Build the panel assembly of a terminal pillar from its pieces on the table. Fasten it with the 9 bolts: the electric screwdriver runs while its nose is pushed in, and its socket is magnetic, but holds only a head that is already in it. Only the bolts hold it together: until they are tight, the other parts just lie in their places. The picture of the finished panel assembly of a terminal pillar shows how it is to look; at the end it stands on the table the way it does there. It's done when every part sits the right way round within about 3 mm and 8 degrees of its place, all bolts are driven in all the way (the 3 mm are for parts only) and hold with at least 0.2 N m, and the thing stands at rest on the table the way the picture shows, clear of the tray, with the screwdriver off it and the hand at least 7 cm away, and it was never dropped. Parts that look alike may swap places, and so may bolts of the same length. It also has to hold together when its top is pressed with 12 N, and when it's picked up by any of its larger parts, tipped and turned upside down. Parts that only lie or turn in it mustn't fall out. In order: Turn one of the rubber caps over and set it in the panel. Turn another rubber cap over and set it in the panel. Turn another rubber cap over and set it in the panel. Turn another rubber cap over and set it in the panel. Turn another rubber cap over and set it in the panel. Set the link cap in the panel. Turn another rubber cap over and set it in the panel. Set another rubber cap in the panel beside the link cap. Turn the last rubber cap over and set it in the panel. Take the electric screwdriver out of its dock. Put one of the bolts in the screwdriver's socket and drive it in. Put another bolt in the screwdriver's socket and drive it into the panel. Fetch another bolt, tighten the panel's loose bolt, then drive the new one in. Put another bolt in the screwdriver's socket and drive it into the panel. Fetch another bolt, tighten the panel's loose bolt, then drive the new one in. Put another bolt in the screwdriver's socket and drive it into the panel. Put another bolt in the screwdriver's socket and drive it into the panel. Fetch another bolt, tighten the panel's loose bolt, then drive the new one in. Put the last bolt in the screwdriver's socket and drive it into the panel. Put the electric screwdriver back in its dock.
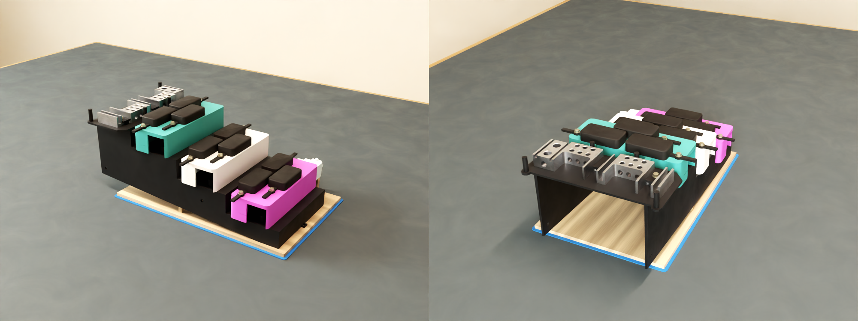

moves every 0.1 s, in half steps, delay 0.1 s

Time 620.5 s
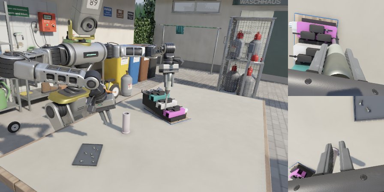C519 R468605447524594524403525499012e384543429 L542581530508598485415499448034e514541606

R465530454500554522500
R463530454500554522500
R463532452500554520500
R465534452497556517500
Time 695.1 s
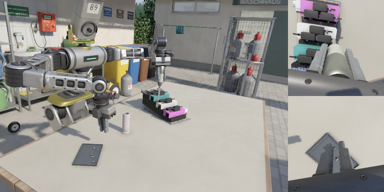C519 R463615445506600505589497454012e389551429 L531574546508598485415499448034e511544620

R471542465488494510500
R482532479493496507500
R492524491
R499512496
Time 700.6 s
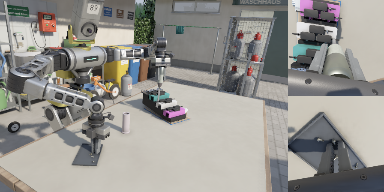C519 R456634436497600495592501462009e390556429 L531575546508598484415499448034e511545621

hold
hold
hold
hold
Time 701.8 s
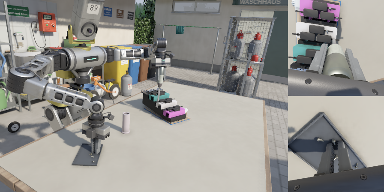C519 R456634436498600495592500462009e390556429 L531576546508598484415499448034e511545621

hold
hold
hold
L500502500
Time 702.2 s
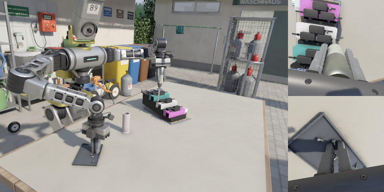C519 R456634436498600495592500462009e390556429 L531576546508598484415499448034e511545621

R498502500 L498508500
L498512500
R498502500500498502500 L500512500
R498502500500498502503 L502516500
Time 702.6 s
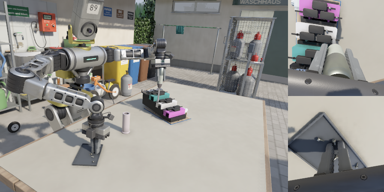C519 R456634436497600495592501462009e390556429 L530577546509598484415499448034e511546621

R498502500500500500503 L500518500
R500502500500500500497 L500518500
L500518500
hold
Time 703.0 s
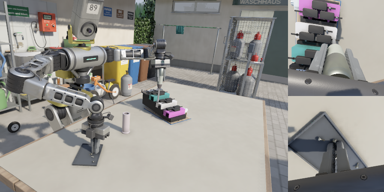C519 R456634436497600495593501462005e390556429 L530578546509598484415499448034e511546621

hold
hold
R502500500
R502500502
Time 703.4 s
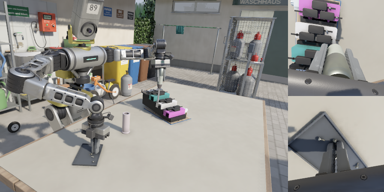C519 R456634436497600495593501462005e390556429 L530578546509598484415499448034e511546621

R503500506
R503500508
R503500506
R503502504
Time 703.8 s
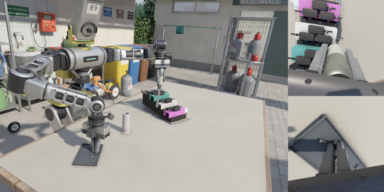C519 R456634437497600495593501462005e390556429 L530578546509598484415499448034e511546621

hold
R502504500
hold
R502504500500500500495
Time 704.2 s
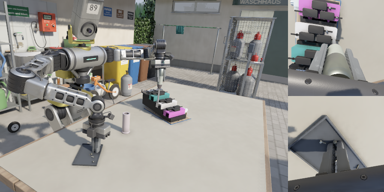C519 R456634437497600495593501462005e391556429 L530578546509598484415499448034e511546621

hold
hold
R500504500
hold
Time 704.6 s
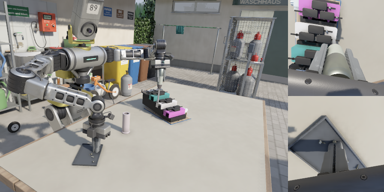C519 R456634437497600495593501462001e391556429 L530578546509598484415499448034e511546621

hold
hold
hold
hold
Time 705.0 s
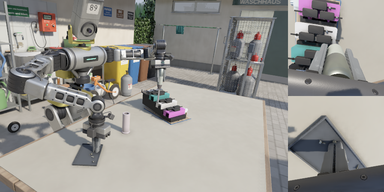C519 R456634437497600495593501462001e391556429 L530578546509598484415499448034e511547621

hold
hold
hold
hold
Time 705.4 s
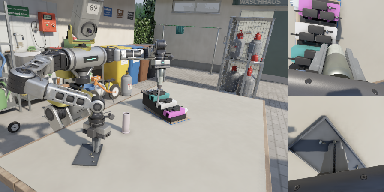C519 R456634437497600495593501462001e391556429 L530578546509598484415499448034e511547622

hold
hold
hold
hold
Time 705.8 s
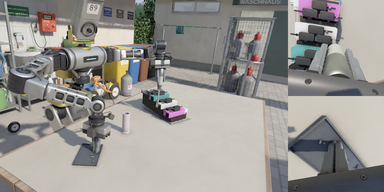C519 R457634437497600495593501462001e390556429 L530578546509598484415499447034e511547622

hold
hold
hold
hold
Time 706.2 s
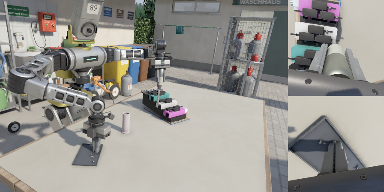C519 R457634437497600495593501462001e390556429 L530578546509598484415499448034e511547622

hold
hold
hold
hold
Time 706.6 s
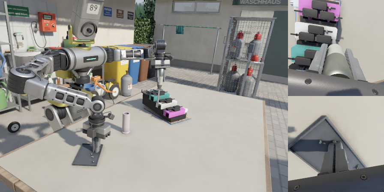C519 R457634437497600495593501462001e390556429 L530578546509598484415499448034e511547622

hold
hold
hold
hold
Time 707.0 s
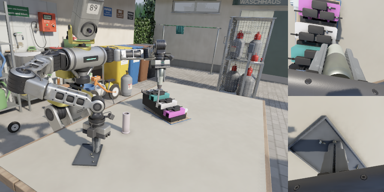C519 R457634437497600495593501462001e390556429 L530578546509598484415499448034e511547622

hold
hold
hold
hold
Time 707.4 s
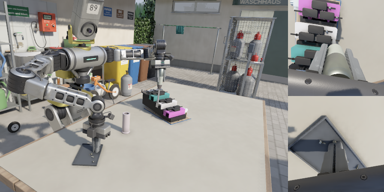C519 R457634437497600495593501462001e390556429 L530578546509598484415499448034e511547622

hold
hold
hold
hold
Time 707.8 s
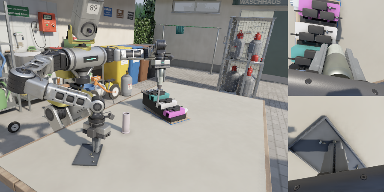C519 R457634437497600495593501462001e390556429 L530578546509598484415499448034e511547622

hold
hold
hold
hold
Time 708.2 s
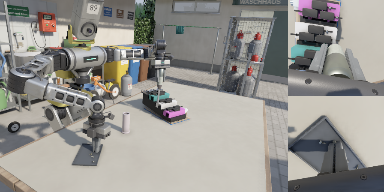C519 R457634437497600495593501462001e390556429 L530578546509598484415499448034e511547622

hold
hold
hold
hold
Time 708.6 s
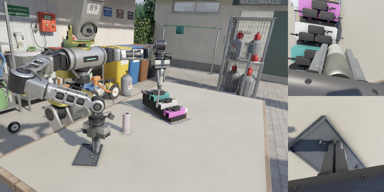C519 R457634437497600495593501462001e390556429 L530578546509598484415499448034e511547622

hold
hold
hold
hold
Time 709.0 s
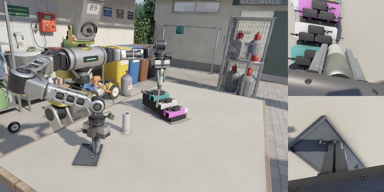C519 R457634437497600495593501462001e390556429 L530578546509598484415499448034e511547622

hold
hold
hold
hold
